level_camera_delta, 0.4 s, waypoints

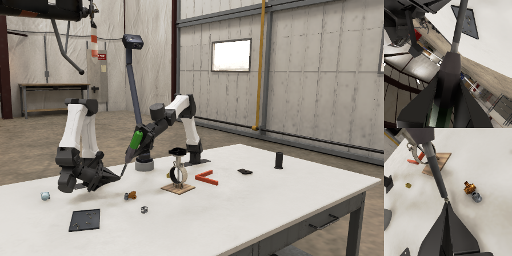R -298 428 1245, 84 46 27, 9 38 -92, 1. L -237 316 1212, -55 35 -76, 80 48 -36, 30. Camera 511, 0 17 99, 100 -2 0

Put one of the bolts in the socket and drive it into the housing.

R501498501498499500499 L500499500499500500490
